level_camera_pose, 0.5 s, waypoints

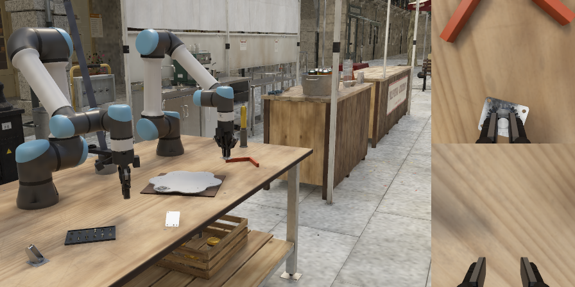R -321 494 1435, 1 100 1, -31 -1 95, 38. L 41 489 1942, 1 100 1, 75 0 -66, 11. Camera 576, 0 23 97, 100 2 0
R420624609501600501469499595038 L510622735501600501575500434011

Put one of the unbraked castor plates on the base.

R406622583499600500484500599038 L492621714500600501588500452008
